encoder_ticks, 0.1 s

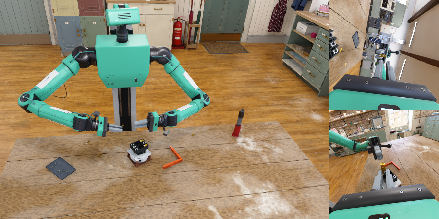R joints 51 49 -66 110 -55 38 -63, 517 -42 231, 0 96 -28, 100 -1 -3, 10. L joints 23 42 -40 115 -55 32 20, 507 46 249, 19 -98 5, 5 6 100, 10. Torso joints 654. Base. Camera 1636 -33 1166, -80 16 -58, 16 99 5
2632,2602,1295,3305,1417,2485,1333,10,2310,2525,1592,3358,1417,2416,2279,10,654,0,0,2048

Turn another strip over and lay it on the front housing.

2627,2559,1285,3291,1394,2455,1330,8,2310,2525,1592,3358,1416,2416,2279,10,654,0,0,2048
